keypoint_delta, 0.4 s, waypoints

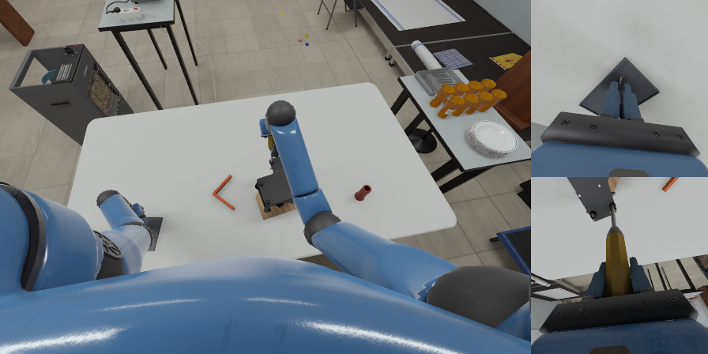R 23 627 509, -7 89 46, -99 0 -17, 36. L -543 947 258, 6 99 -12, 86 1 51, 9. Base. Camera 977, 0 89 46, 100 0 0

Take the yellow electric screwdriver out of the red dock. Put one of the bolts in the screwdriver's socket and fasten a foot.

R499505501491500499510500502 L500512500504501502497500497 B500500500
